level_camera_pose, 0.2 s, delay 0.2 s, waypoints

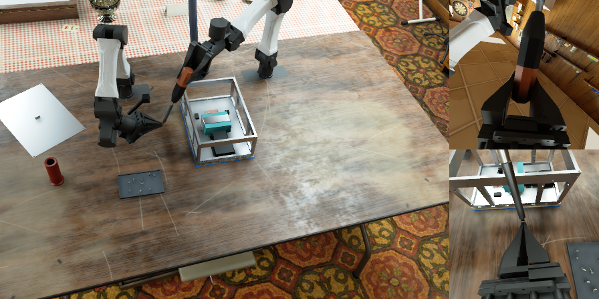R -119 1204 1065, 78 59 20, 33 -13 -94, 2. L -40 1027 1113, -53 -7 -84, 83 17 -53, 34. Camera 2071, 7 78 63, 100 -9 0
R470801516578559520533487406002 L490757528447493416583517447034

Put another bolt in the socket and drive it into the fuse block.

R471800516578559520533487407000 L490757528447492415583518447024
